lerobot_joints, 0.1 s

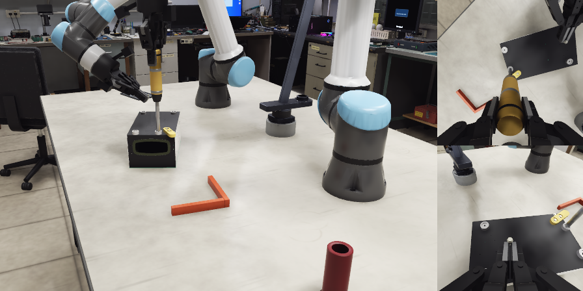R joints 11 23 94 75 53 28, 457 -60 166, -65 48 -59, 55 83 7, 2. L joints 24 0 96 97 90 -16, 455 101 305, 0 0 -100, -64 -77 0, 30. Camera 755 1112 471, -40 -84 -36, -91 42 1
{"right_j1.pos": 10.7, "right_j2.pos": 23.1, "right_j3.pos": 94.3, "right_j4.pos": 74.8, "right_j5.pos": 53.0, "right_j6.pos": 27.6, "right_grip.pos": 2, "left_j1.pos": 23.7, "left_j2.pos": 0.0, "left_j3.pos": 96.3, "left_j4.pos": 96.5, "left_j5.pos": 90.1, "left_j6.pos": -16.1, "left_grip.pos": 35}

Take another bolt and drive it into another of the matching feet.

{"right_j1.pos": 12.5, "right_j2.pos": 25.5, "right_j3.pos": 94.1, "right_j4.pos": 77.2, "right_j5.pos": 48.5, "right_j6.pos": 34.2, "right_grip.pos": 0, "left_j1.pos": 23.7, "left_j2.pos": 0.0, "left_j3.pos": 96.7, "left_j4.pos": 96.9, "left_j5.pos": 90.1, "left_j6.pos": -16.1, "left_grip.pos": 0}
